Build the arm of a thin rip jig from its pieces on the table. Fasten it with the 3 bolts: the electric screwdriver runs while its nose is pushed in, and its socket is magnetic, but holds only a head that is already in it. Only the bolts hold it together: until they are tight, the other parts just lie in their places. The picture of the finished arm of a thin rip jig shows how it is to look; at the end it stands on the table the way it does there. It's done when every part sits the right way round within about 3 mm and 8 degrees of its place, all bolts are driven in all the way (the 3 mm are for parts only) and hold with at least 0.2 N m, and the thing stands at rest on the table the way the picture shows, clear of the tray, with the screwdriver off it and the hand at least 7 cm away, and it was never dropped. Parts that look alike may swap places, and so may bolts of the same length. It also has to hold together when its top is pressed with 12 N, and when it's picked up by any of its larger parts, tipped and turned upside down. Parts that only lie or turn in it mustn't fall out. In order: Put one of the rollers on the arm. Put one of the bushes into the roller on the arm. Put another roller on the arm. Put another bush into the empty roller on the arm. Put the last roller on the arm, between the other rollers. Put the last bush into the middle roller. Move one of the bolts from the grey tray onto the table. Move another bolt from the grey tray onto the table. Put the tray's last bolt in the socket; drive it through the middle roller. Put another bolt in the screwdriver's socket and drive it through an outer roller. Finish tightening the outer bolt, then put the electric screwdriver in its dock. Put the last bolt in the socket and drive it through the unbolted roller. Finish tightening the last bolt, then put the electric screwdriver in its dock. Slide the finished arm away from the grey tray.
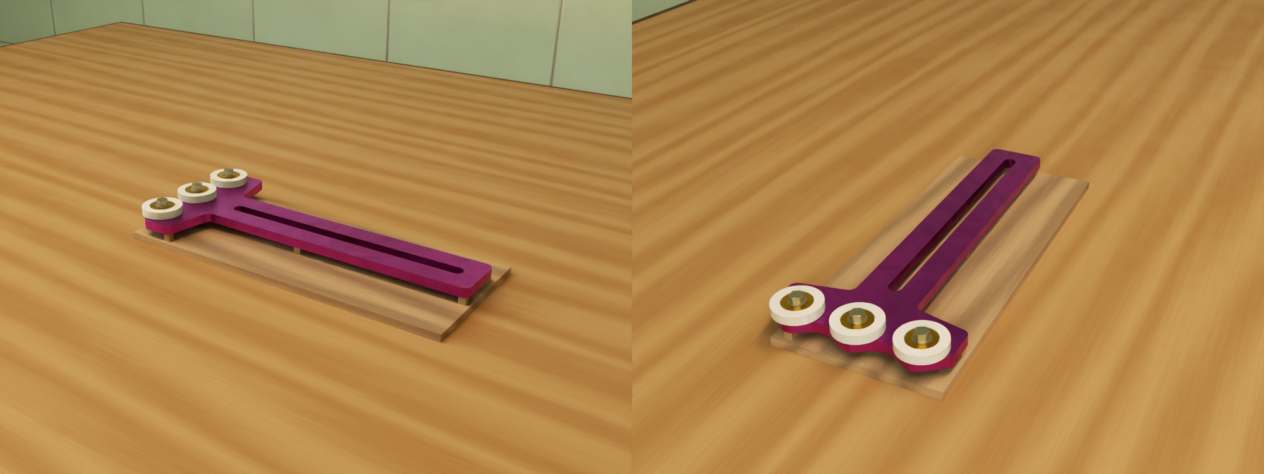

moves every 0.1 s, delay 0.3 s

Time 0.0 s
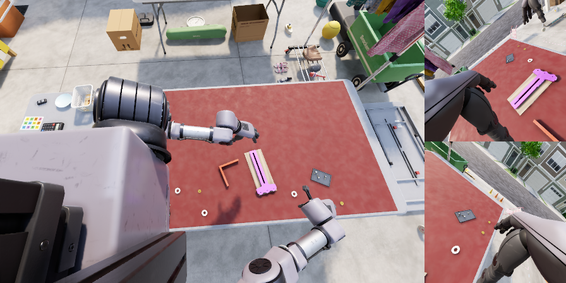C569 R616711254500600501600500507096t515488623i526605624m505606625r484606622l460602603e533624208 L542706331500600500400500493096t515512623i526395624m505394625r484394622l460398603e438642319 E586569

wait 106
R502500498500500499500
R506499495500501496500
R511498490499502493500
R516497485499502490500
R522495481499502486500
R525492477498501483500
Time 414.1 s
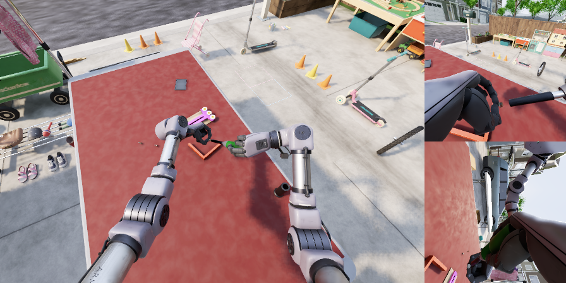C558 R522648337435559549428475435023t515526624i522565625m505564625r488543556l472540551e565639253 L496675360558577474470491405000t515461608i521449609m505455563r488458556l472459551e458621270 E500558

B536489515
B544486518
B552484521
B557483524
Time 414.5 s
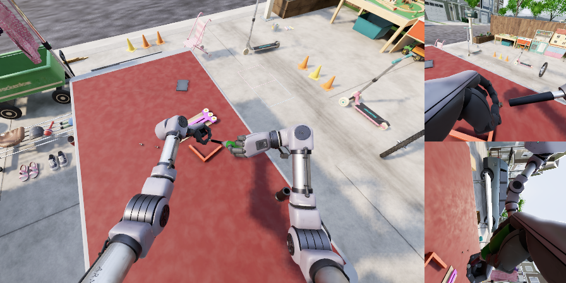C558 R520650336435559548429475434023t515526624i522565625m505564625r488543556l472540551e564640253 L494676359559577475471491405000t515461608i521449609m505455563r488458556l472459551e457622269 E500558

B561482526
B562482526
B563482526
B560482525
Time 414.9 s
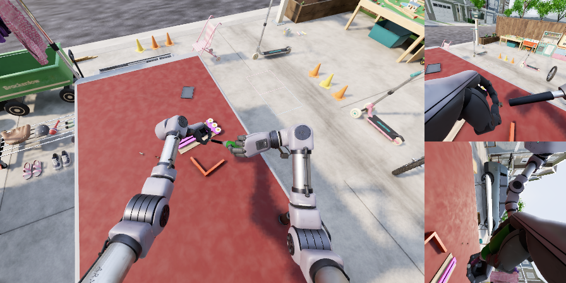C558 R518649340434559548430475433023t515526624i522565625m505564625r488543556l472540551e563639258 L492675363559577476472491404000t515461608i521449609m505455563r488458556l472459551e456621273 E500558

B557483524
B552484522
Rt501530489 B546486519
B538489516
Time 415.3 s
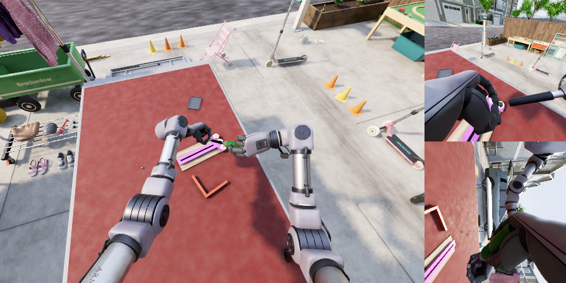C558 R522645338434559547430475433023t515526624i522565625m505564625r488543556l472540551e567635256 L495671361559577476472491404000t515461608i521449609m505455563r488458556l472459551e460617270 E500558

Rt502530489 B529491513
B519494508
B508497503
hold
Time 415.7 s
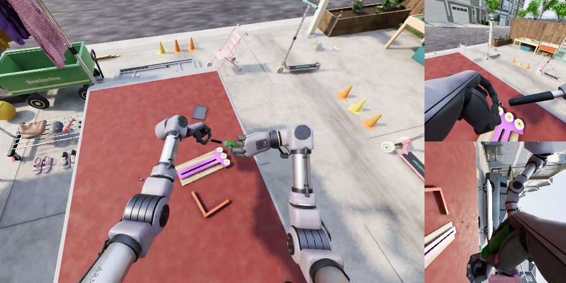C557 R523648339435559549428475435023t514526624i522565625m505564625r488543556l472540551e566639255 L497674362559577474470491405000t515461608i521449609m505455563r488458556l472459551e459621272 E500558

hold
hold
Rt503530489
hold
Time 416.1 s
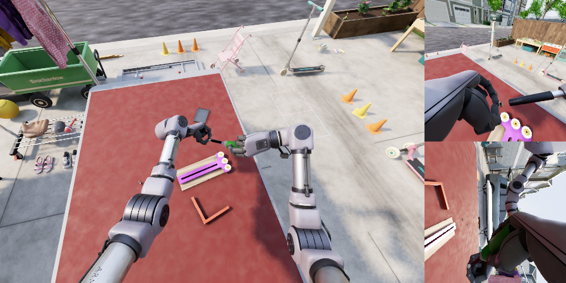C558 R520647337436559549428475435023t514526624i522564625m505564625r488543556l472540551e563638253 L494674361558577474469491405000t515461608i521449609m505455563r488458556l472459551e456620271 E500558

hold
hold
hold
hold
hold
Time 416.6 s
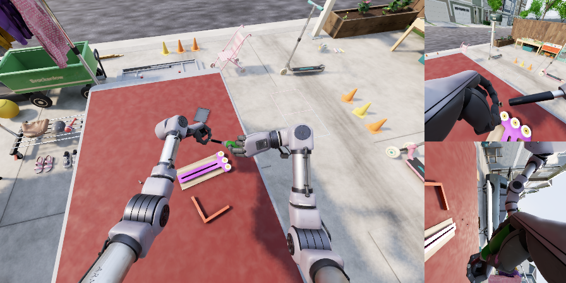C558 R520647337436559549428475436023t514526624i522565625m505564625r488543556l472540551e563638253 L494674361558577474469491405000t515461608i521449609m505455563r488458556l472459551e456620271 E500558

hold
Rt504530489
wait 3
Rt502530489
hold
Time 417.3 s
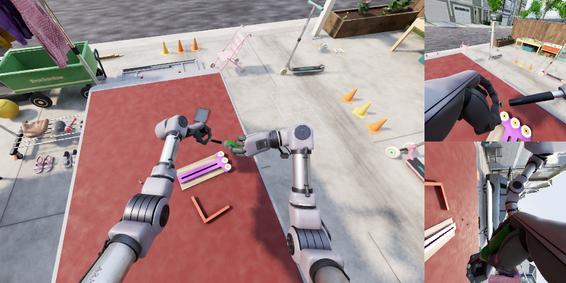C558 R520647337436559550428475436023t516526624i522565625m505564625r488543556l472540551e563638253 L494674361558577474469491405000t515461608i521449609m505455563r488458556l472459551e456620271 E500558

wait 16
R501501501502499500500
R502504501504498500500
R503506501505496501500
R504508501507495501500
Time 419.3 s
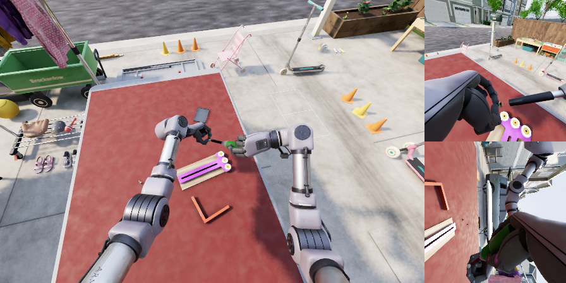C558 R520647337436558550428476435023t515526624i522565625m505564625r488543556l472540551e563638253 L494674361558577474469491405000t515461608i521449609m505455563r488458556l472459551e456620271 E500558

R505511502510494501500
R505513503511492501500
R505513503512492501500
R506511503511493501500 L500499501
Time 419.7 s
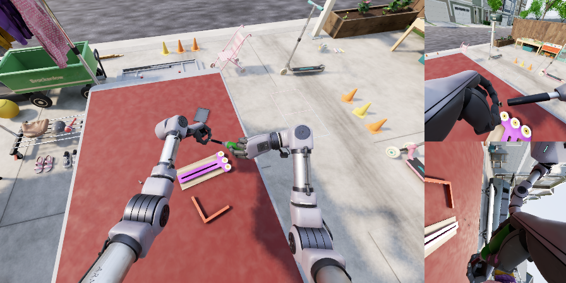C558 R521651338432553551432481429023t515526624i522565625m505564625r488543556l472540551e564637254 L494674361558577474469491405000t515461608i521449609m505455563r488458556l472459551e456620271 E500558

R505511502509494501500
R504508502507495500500
R502505502505497500500
R501502501
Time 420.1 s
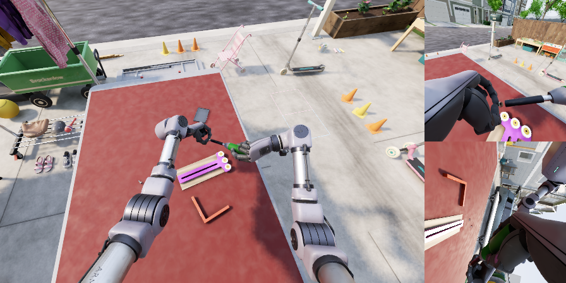C558 R523656339425543551441493419023t515526624i522565625m505564625r488543556l472540551e565636256 L494673361558577474469491405000t515461608i521449609m505455563r488458556l472459551e456620271 E500558

hold
hold
hold
hold
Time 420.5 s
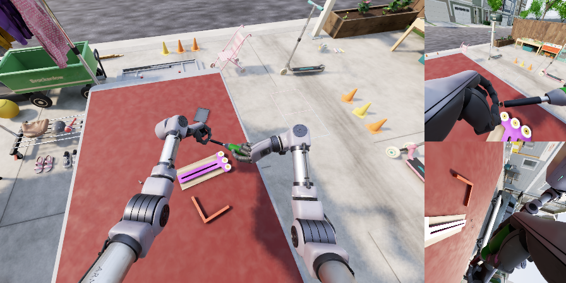C558 R524658339423539550444498417023t515526624i522565625m505564625r488543556l472540551e565634257 L494673361558577474469491405000t515461608i521449609m505455563r488458556l472459551e456620271 E500558

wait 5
R500500501
hold
R500500501
R499500501
R499500501
R499500501501499500500
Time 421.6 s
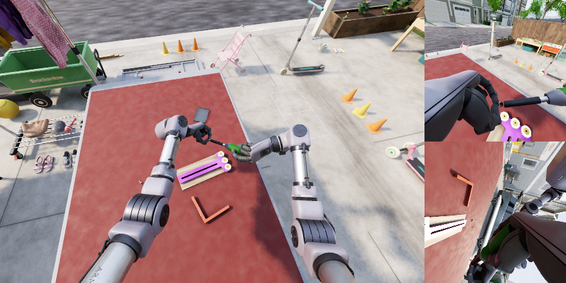C558 R524658340423539550444498417023t515526624i522565625m505564625r488543556l472540551e565634257 L494673361558577474469491405000t515461608i521449609m505455563r488458556l472459551e456620271 E500558

hold
R499500502500500500500
hold
R500499500t502530489 L500499500
